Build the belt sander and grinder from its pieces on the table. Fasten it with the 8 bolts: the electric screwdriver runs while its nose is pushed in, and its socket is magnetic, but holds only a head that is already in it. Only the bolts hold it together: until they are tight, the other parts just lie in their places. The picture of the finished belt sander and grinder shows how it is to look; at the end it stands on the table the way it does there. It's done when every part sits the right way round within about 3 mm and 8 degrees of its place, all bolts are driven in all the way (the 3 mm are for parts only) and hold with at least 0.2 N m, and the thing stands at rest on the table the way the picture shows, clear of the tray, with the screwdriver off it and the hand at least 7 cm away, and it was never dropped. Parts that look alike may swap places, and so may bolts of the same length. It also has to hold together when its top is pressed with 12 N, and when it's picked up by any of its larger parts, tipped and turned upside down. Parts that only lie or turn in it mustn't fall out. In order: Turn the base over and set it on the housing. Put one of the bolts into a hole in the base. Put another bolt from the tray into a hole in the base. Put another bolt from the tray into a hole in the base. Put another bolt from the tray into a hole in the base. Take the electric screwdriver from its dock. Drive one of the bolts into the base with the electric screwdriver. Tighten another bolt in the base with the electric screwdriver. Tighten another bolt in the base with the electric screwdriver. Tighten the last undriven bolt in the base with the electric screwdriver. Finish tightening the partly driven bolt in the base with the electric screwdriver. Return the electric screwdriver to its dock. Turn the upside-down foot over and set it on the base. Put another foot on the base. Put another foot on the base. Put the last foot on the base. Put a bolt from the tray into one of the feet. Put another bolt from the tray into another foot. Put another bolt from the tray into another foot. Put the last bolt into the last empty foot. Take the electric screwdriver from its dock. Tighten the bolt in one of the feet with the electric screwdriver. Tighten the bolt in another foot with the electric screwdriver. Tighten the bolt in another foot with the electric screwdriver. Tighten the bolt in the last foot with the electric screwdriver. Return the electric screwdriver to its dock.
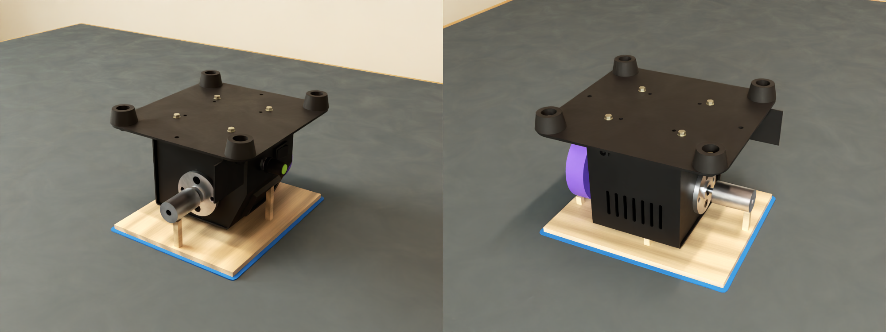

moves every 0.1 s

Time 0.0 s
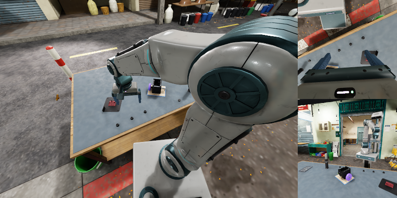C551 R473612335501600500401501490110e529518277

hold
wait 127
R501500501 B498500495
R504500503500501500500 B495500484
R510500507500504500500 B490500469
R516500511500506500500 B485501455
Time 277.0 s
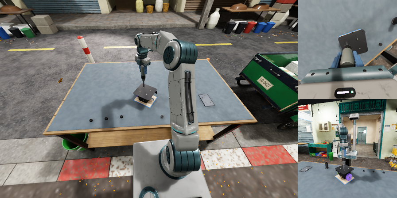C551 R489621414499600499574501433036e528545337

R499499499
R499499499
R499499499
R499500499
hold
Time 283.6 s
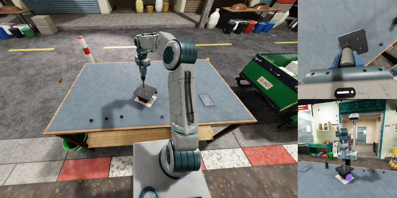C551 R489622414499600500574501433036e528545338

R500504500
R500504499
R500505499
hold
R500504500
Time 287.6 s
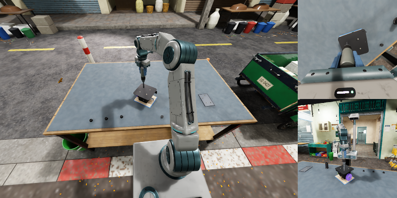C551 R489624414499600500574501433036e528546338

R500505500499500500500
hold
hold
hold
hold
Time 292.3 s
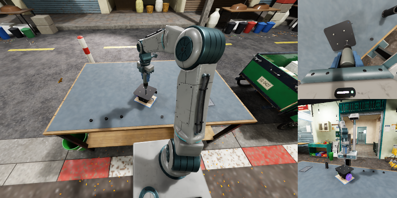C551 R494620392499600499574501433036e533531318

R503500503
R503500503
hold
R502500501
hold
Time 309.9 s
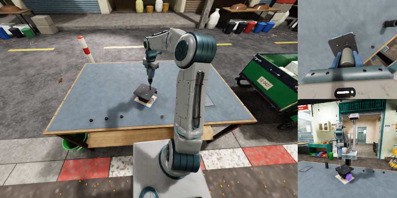C551 R503622406499600500574501433036e535537329

hold
hold
R500504500
hold
R500504500
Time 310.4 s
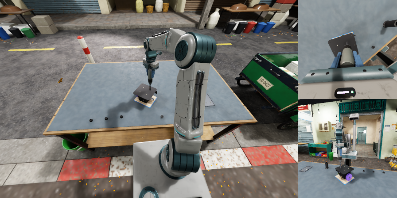C551 R503623406499600500574501433036e536538329

R501504499
R501504499
R500504500
R500505500
hold
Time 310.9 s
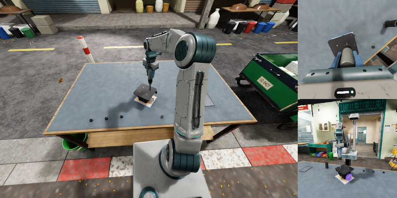C551 R503623406499600500574501433036e536538329

hold
hold
hold
R500505499
hold
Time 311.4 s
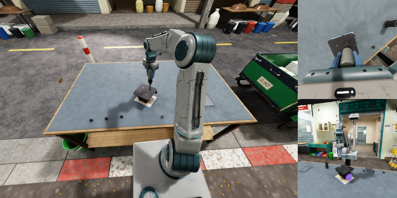C551 R503623406499600500574501433036e536538329

hold
hold
R501505500
hold
hold
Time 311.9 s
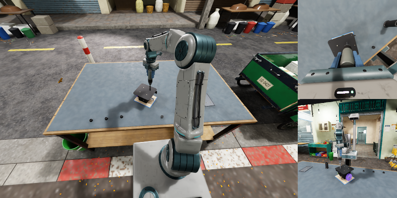C551 R503624406498600500574501433036e536538329

hold
R500505499
hold
hold
hold
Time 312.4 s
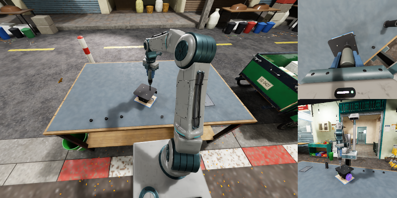C551 R503624406499600500574501433036e536538329

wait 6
Re504503503
hold
R501505500
hold
hold
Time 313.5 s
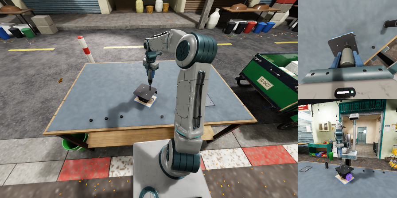C551 R503623406499600500574501433036e537538329

hold
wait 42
R500504500
R500497499
R501488499
R505479497500501500500
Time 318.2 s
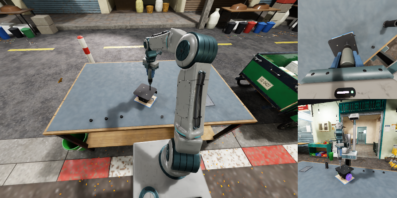C551 R503622406499600500574501433036e537537328

R512471494499503500500
R524476488500507500500
R535486483500510500500
R542492478500512500500
R543495477500512500500
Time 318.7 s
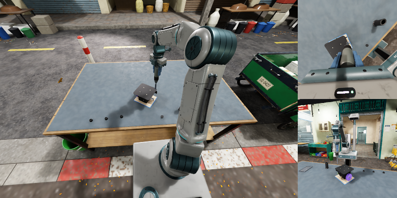C551 R517612399498600500565501424036e541531318

R544498477500512500500
R546500477500512500500
R546502477500513500500
R545503477499512500500
R545505478499512500500
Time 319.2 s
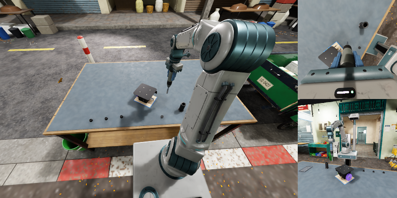C551 R540613387498600500546501411036e545525305

R546508478500512499500
R546509477500512499500
R544510477500512500500
R542512478500512500500
R539516480500511500500
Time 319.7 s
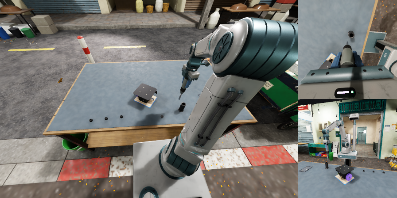C551 R564619376498600501525501403036e548523298

R527525486499508500500
R516533493499505500500
R506535497
R501531498
R499526498
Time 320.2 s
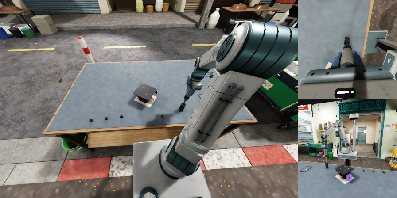C551 R572635371498600500517500401036e553525303

R500522499
R500517499
R500512499
R500505500
R500501500
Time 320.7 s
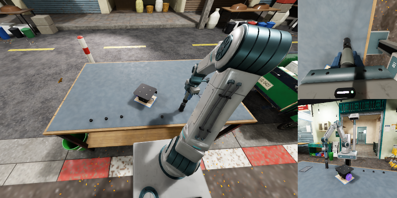C551 R572644371498600500517500401036e556528307

hold
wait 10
R500500500
R501502501
R502504501
R501504501
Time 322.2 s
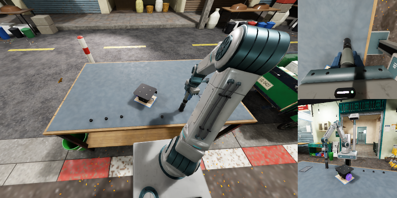C551 R573645371498600500517500401036e556528308

R500504500
R500504500
R500503500
R500502500
R500501499
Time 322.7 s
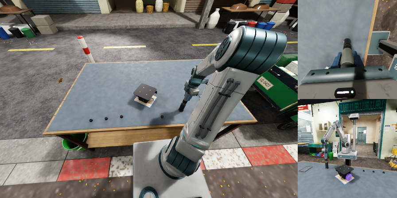C551 R573647372498600500517500401036e557529309

R500501499
R500501500
R500498500
hold
hold
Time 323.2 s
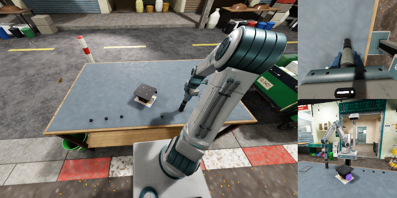C551 R573648372498600500517500401036e557529309

hold
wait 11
R500500500
R499501500
hold
R500501500
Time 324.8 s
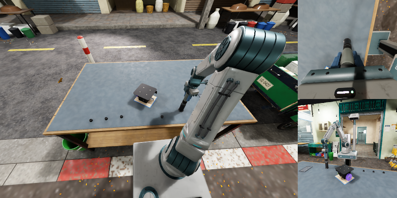C551 R572648372498600500517500401036e557529310

R500501500
R500501500501500500500
R500499500500500500500
hold
R500499500500500500500
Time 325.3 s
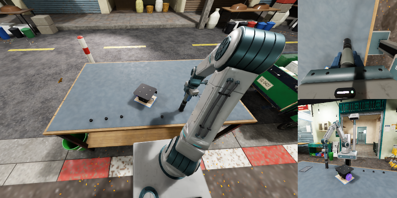C551 R572649372498600500517500401036e557529310

hold
hold
hold
hold
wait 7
R500500500500500500522
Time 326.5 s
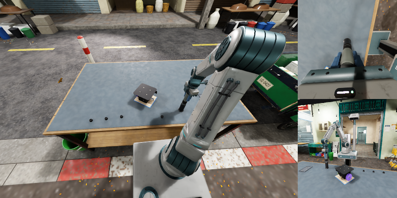C551 R572649372498600500517500401039e557529310

hold
hold
hold
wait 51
R500496500501500499505
R500488500
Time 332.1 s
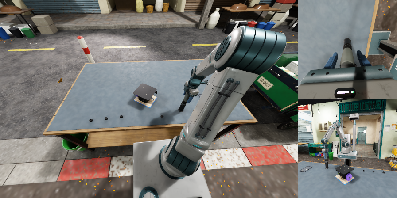C551 R572648371499600501517501401063e557529309

R500478500500500500500
R502470500
R499465498499498501500
R488462495498494503500
R473472492497489506503
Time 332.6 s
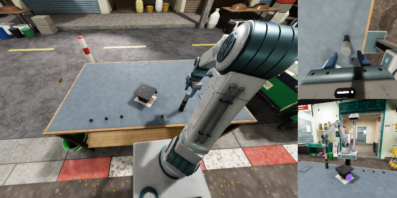C551 R569631370496600499523500403064e552525301

R461496487495484509500
R456518484494481511492
R457529484494482511500
R459531484494483510497
R460531483495483510500
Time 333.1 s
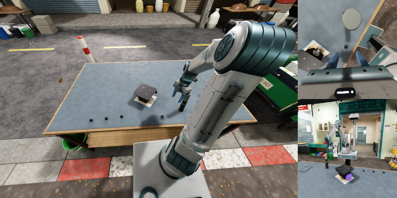C551 R547641362480597485553497415055e552526304

R461532483495483509497
R465536483495484508500
R470539486496487507500
R477541490497491506500
R484540494498493505500
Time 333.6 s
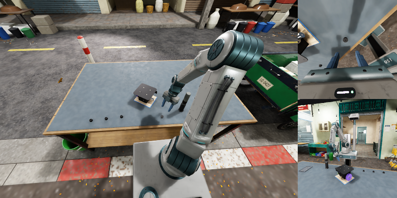C551 R531661355473592472571500430052e558534319

R489537495499494503500
R492532496499496502503
R493527496499497502500
R495523497500498502496
R497518498500499501500
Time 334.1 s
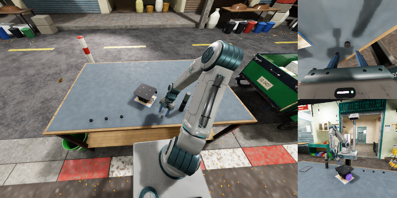C551 R527676352471590468576502435051e562545332

R498512499
R499506501
hold
hold
hold
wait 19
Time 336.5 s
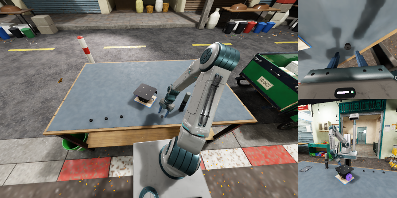C551 R527679353471590468576502435051e562548334

R501503500
R503509501
R503514501500500500492
R502515500
R500513500500500500495
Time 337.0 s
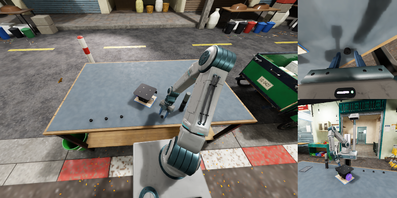C551 R528684353471590468576501435039e563551337

R500510500
R500507501
hold
hold
hold
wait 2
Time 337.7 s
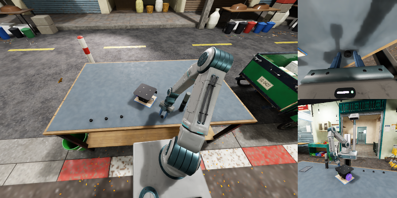C551 R528687353471590468576502435039e564554339

R500500500500500500462
hold
hold
hold
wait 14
R500498500502500498500
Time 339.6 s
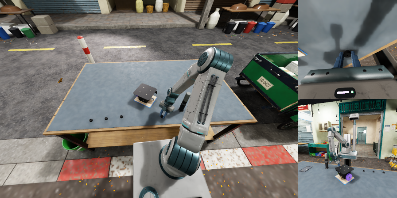C551 R528687353471590468576501435024e564554339

R499495501504500496500
R498492503508500493500
R497492505512500490500
R496493506516500486500
R496496508518500483500
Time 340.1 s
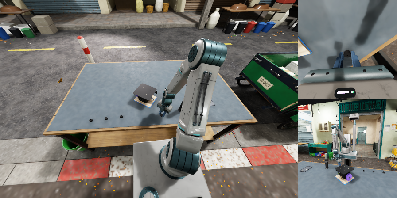C551 R527683355488599488576501435024e550544335

R495497509518500484500
R495498508516500487500
R496498507513500488500
R496499506512500489500
R496500506512500489500
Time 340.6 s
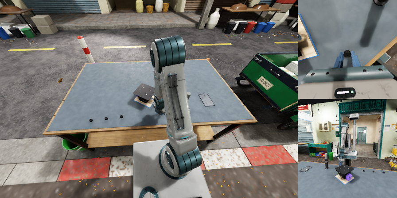C551 R524683359510599514576501435024e515540328

R497500507513500489500
R496500507513500488500
R496501507515500487500
R496501508517500485500e415542462
R496501508518500484500
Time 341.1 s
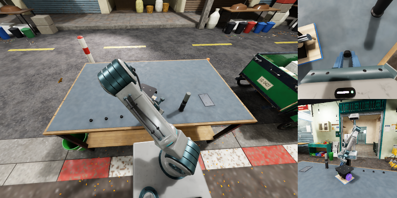C551 R522683363531587538577501436024e476552315

R497501508517500484500
R497501507516500486500
R498502505515500488500
R499503504513500489500
R499505503510500491500
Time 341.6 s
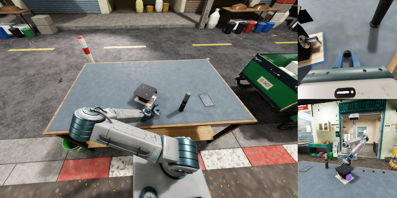C551 R521684366548565558577501436024e446583290

R499505502508500493500
R500505501506500495500
R501503500503500497500
R501502500501500499500
hold
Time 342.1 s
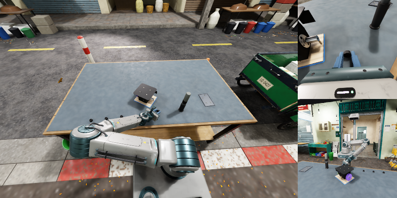C551 R521686366552558563577501436024e441598280

hold
hold
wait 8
R500500500500500500518
hold
hold
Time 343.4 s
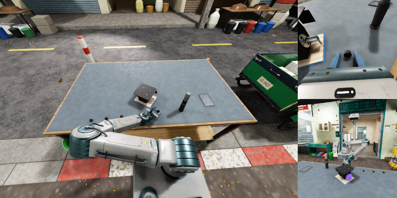C551 R521686366552558563577501436042e441598280

hold
hold
hold
hold
hold
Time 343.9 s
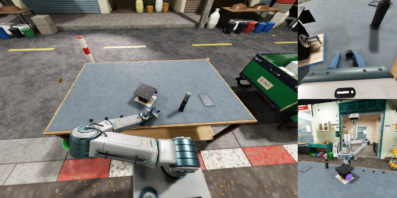C551 R521686366552558563577501436042e441598280

hold
hold
hold
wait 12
R500500500499500501500
R500500500496500503500
